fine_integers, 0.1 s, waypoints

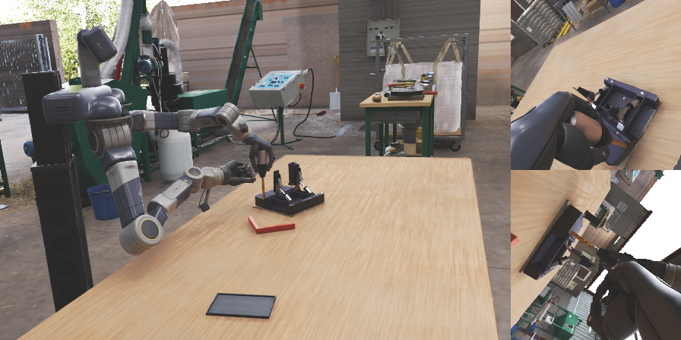R 540 -78 158, 96 -26 -10, 26 97 0, 0, tips 18 41 106, 19 53 108, 7 43 68, -10 41 60, -21 41 55. L 590 48 163, 0 1 -100, -100 -9 0, 27, tips 14 -24 125, 23 -66 126, 6 -65 125, -10 -43 56, -21 -42 51. Base. Camera 183 -1668 580, 21 95 -23, 97 -23 -6
53979,-7776,15831,2224,16621,-1990,0,1811,4144,10582,1897,5276,10778,683,4349,6788,-1004,4132,6015,-2108,4061,5454,59045,4810,16317,-23130,21190,57,2703,1422,-2357,12455,2338,-6583,12556,638,-6537,12549,-1027,-4304,5618,-2150,-4170,5117,0,0,0

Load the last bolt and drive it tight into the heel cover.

53960,-7809,15842,2229,16621,-1986,0,1749,4275,10439,1923,5210,10588,678,4360,6730,-1013,4152,5967,-2145,4070,5373,59139,4892,16250,-23062,21324,-33,1333,1625,-4558,11848,2178,-5476,12244,617,-5716,12252,-1040,-4331,5601,-2083,-4067,5239,-5,-11,-5
